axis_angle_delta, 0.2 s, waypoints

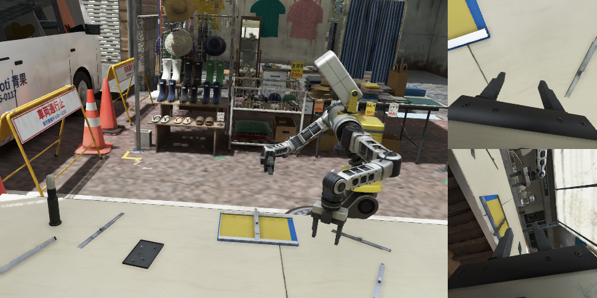R 390 203 912, -11 99 0, 2 0 100, 40. L 188 697 875, 0 0 -100, -92 39 0, 70. Base. Camera 427 1886 1608, 11 -93 -34, -99 -13 5

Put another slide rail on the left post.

right position: 0.0 0.4 -0.1; rotation: 0.00 0.08 1.00 0.3
left position: -0.5 0.3 -0.1; rotation: -0.16 0.12 0.98 0.3
base: -1.1 0.0 -0.1
